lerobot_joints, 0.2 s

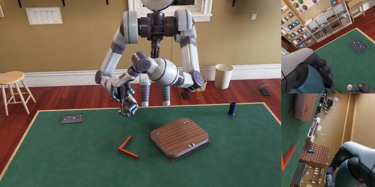R joints 16 30 -18 127 -38 -35 -12, 663 -250 931, 82 -55 -18, 58 77 25, 0, tips 24 50 133, 28 64 135, 9 55 84. L joints 81 1 -48 92 60 -89 -12, 661 -249 1057, 0 0 -100, -17 99 0, 22, tips 25 -37 153, 34 -79 154, 9 -80 155. Torso joints 475. Base. Camera 1793 -144 1795, -85 0 -53, 2 100 -3
{"right_j1.pos": 16.4, "right_j2.pos": 30.2, "right_j3.pos": -18.0, "right_j4.pos": 127.0, "right_j5.pos": -37.8, "right_j6.pos": -35.0, "right_j7.pos": -12.2, "right_grip.pos": 0, "right_thumb_x.pos": 24.3, "right_thumb_y.pos": 49.8, "right_thumb_z.pos": 133.1, "right_index_x.pos": 28.0, "right_index_y.pos": 63.7, "right_index_z.pos": 134.6, "right_middle_x.pos": 8.9, "right_middle_y.pos": 54.7, "right_middle_z.pos": 83.8, "left_j1.pos": 81.3, "left_j2.pos": 1.4, "left_j3.pos": -48.1, "left_j4.pos": 91.9, "left_j5.pos": 60.0, "left_j6.pos": -89.1, "left_j7.pos": -12.3, "left_grip.pos": 18, "left_thumb_x.pos": 24.8, "left_thumb_y.pos": -37.0, "left_thumb_z.pos": 152.9, "left_index_x.pos": 34.4, "left_index_y.pos": -79.1, "left_index_z.pos": 154.2, "left_middle_x.pos": 8.5, "left_middle_y.pos": -79.6, "left_middle_z.pos": 154.6, "t1.pos": 475.3, "forward.pos": 0.0, "left.pos": 0.0, "turn_left.pos": 0.0}

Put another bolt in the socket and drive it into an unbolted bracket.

{"right_j1.pos": 16.4, "right_j2.pos": 30.2, "right_j3.pos": -18.0, "right_j4.pos": 127.0, "right_j5.pos": -37.8, "right_j6.pos": -35.0, "right_j7.pos": -12.2, "right_grip.pos": 0, "right_thumb_x.pos": 25.3, "right_thumb_y.pos": 54.8, "right_thumb_z.pos": 131.1, "right_index_x.pos": 29.0, "right_index_y.pos": 60.7, "right_index_z.pos": 133.6, "right_middle_x.pos": 8.8, "right_middle_y.pos": 54.7, "right_middle_z.pos": 81.8, "left_j1.pos": 81.7, "left_j2.pos": 1.3, "left_j3.pos": -48.0, "left_j4.pos": 91.9, "left_j5.pos": 60.2, "left_j6.pos": -89.4, "left_j7.pos": -12.0, "left_grip.pos": 6, "left_thumb_x.pos": 24.6, "left_thumb_y.pos": -63.2, "left_thumb_z.pos": 143.9, "left_index_x.pos": 31.7, "left_index_y.pos": -66.8, "left_index_z.pos": 150.9, "left_middle_x.pos": 8.4, "left_middle_y.pos": -66.0, "left_middle_z.pos": 148.7, "t1.pos": 475.4, "forward.pos": 0.0, "left.pos": 0.1, "turn_left.pos": 0.0}
